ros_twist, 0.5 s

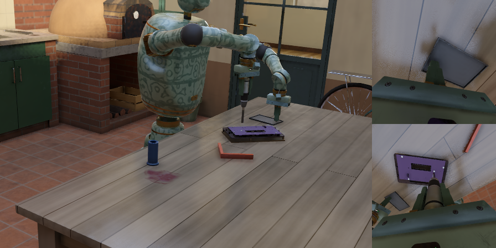R 486 -120 216, 0 0 -100, -41 -91 0, 31. L 519 219 22, 0 0 -100, -100 -9 0, 0. Base. Camera 1324 -1947 692, -50 81 -30, 84 54 5

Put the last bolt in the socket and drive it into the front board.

right_twist: {linear: {x: 0.000, y: 0.000, z: 0.000}, angular: {x: 0.00, y: 0.00, z: 0.00}}
right_gripper: {position: 0.021}
left_twist: {linear: {x: -0.012, y: -0.007, z: 0.000}, angular: {x: 0.00, y: 0.00, z: 0.00}}
left_gripper: {position: 0.004}
cmd_vel: {linear: {x: 0.000, y: 0.000}, angular: {z: 0.000}}
